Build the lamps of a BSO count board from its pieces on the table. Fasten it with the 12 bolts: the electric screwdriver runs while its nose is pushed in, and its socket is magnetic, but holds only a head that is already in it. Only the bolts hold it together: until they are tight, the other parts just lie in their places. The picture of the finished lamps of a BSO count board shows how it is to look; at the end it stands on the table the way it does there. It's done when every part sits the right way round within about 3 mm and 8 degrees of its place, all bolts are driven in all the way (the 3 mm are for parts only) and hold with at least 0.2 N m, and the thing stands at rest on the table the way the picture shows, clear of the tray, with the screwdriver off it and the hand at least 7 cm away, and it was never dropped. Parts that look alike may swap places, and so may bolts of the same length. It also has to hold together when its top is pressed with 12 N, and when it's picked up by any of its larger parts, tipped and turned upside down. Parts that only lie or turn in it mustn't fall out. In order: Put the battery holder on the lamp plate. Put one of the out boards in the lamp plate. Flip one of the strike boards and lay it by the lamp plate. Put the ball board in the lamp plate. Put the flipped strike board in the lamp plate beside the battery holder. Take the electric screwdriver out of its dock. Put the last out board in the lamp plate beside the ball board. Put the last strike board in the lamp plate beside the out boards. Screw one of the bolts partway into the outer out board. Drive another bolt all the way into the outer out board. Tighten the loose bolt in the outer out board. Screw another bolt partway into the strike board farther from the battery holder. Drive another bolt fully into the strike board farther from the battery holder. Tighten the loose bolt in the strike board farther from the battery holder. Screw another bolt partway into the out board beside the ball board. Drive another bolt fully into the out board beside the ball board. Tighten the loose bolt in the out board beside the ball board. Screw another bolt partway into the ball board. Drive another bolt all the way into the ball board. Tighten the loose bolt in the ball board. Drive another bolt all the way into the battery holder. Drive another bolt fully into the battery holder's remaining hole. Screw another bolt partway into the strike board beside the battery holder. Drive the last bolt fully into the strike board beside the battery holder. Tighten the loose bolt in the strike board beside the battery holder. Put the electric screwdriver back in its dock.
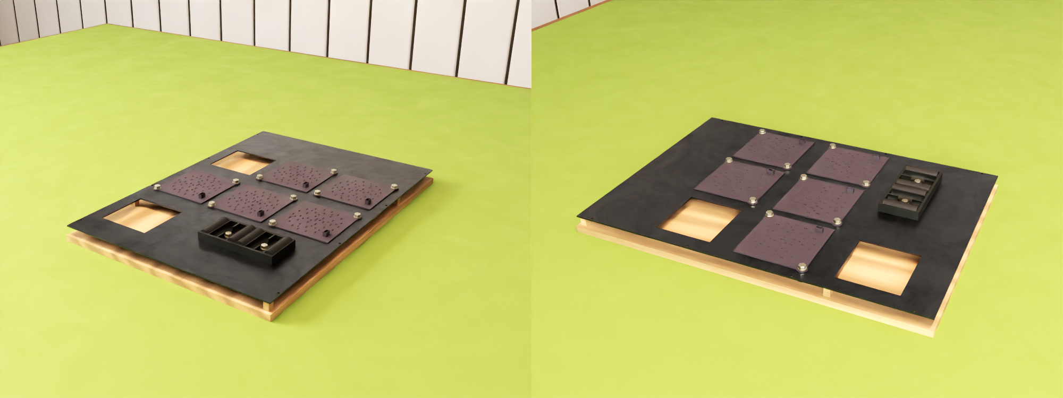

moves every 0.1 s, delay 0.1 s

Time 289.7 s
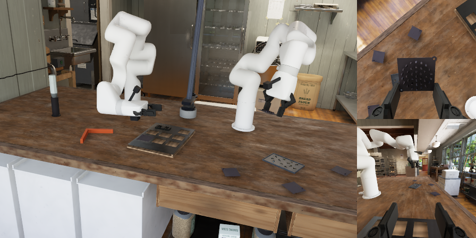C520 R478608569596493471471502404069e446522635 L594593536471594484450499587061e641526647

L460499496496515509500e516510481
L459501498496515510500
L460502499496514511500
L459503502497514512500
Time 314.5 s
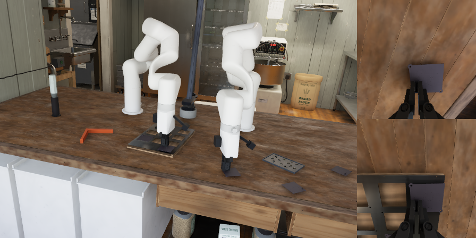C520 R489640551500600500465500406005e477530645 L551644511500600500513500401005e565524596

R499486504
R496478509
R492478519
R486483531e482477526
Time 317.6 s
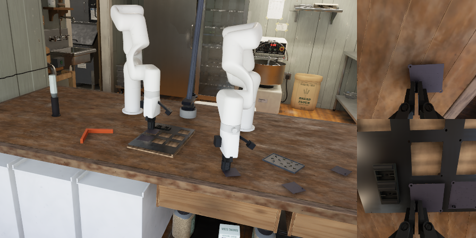C520 R470640597501600500462500407005e438509665 L551644511500600500513500401005e565524596

R499504500
R500503500
hold
hold
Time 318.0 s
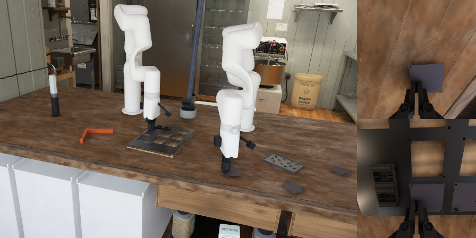C520 R470641597501600500462500407005e441509666 L551644511500600500513500401005e565524596

hold
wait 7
R499500500500500500514
R499500500500500500506
hold
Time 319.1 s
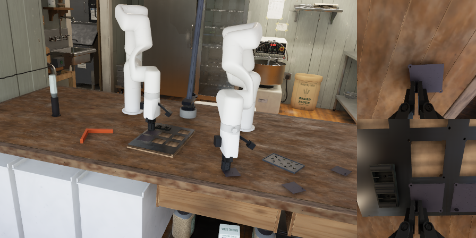C520 R470641597500600500463500407007e441509666 L551644511500600500513500401005e565524596

hold
hold
hold
hold
hold
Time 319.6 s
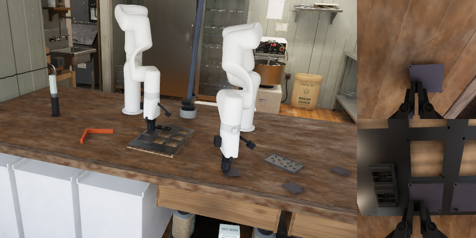C520 R470641597500600500462500407012e441509666 L551644511500600500513500401005e565524596

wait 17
R501499500 L501501501
R500491501500501500500 L500493502
R498481501500503500540 L499482503500501500500
R492473498500508500540 L492472509500503500500
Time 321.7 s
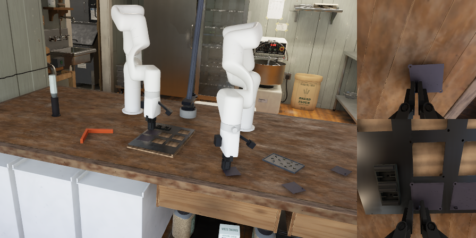C520 R469638597501600500460500408012e430509666 L551641511500600500512500401005e566522598

R490468498500513500540 L487473520501504500500
R482462497500522500540 L478477532500507500500
R476457498501528501538 L473481538500508500500
R473456498501532501500e466512531 L471489543500509500500
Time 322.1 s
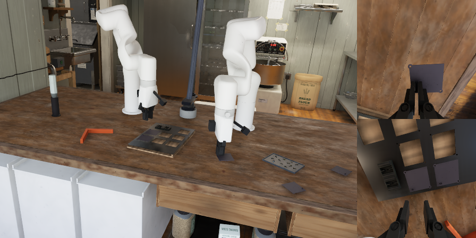C520 R462622597501600499435500424037e410512675 L542631524500600500503500400005e572515609

R473457499501533500500 L471492545500509500500
R472460500501533500500 L470496546501510500500
R471461500501534501500 L469498547501510500500
R471465500501534501500 L471500545500510500500
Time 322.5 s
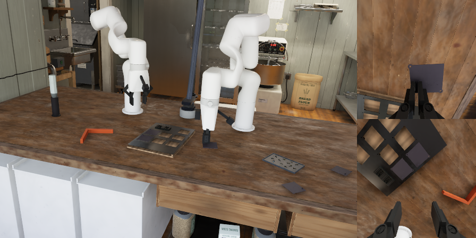C520 R450605597501600499407500464056e402516689 L529629544500600500488500401005e578511618

R471468500501534500500e500504520 L471500544500510500500
R470472501501534500500 L471501545501510500500
R470474501501534500500 L470501545501509500500
R469476501501534500500e507501515 L470503546500509500500
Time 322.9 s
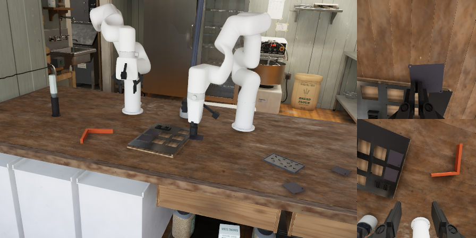C520 R439593597500600499400500508056e402518696 L518629561500600500475500403005e581510622

R469481503501533501500 L471505543500510500500
R468484503501533501500 L473507541500509500500
R469487503500533500500e510500511 L477509536500508500500
R468491504500533500500 L485514526501506500500
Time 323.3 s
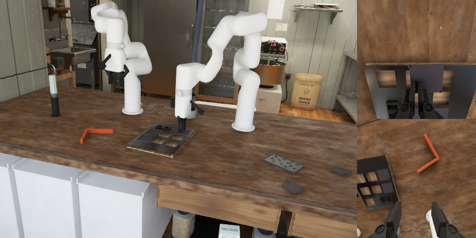C520 R423585598500600499421501561056e407519704 L505632581501600500461500408005e578510625

R467493505500533500500 L491516514
R467496506501532500500 L496514505500501501500
R466499507501532500500e511499506 L498510502
R465500508500533501500
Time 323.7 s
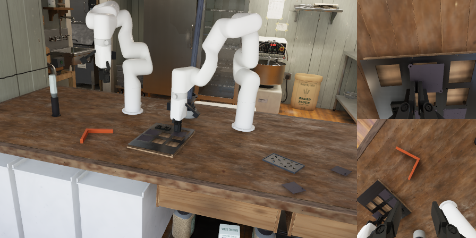C520 R409583601501600500460500592056e412518708 L503638585500600500458500409005e573511624

R463500509500533501500
R463500510500533500500
R462500512500533500500e511498502
R460499513500532500500
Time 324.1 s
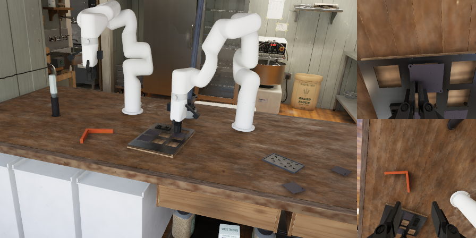C520 R392583605500600500510500600056e418517709 L503638585500600500458500409005e573511624

R458501515500532500500
R457501518500532501500 L500500500
R455501521501532501500e509496496
R454500523500530500500
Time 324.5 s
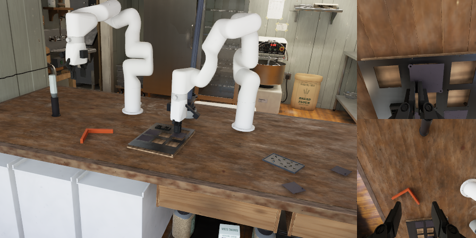C520 R373583613500600500556500583056e423515708 L503638585500600500458500409005e573511624

R454501527500528500500
R454500529500525501500
R456499529500522500500e502496492
R456495531500519500500
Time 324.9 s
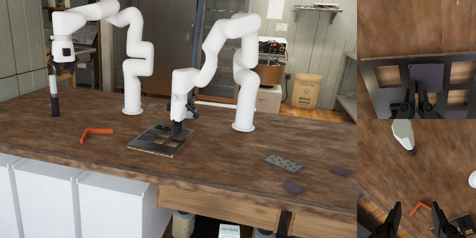C520 R353583626501600500583499555056e425513704 L503638585500600500458500409005e573511624

R459490531500515501500
R464489530500511501500
R466490530500510500500e496498491
R475497521500506500500
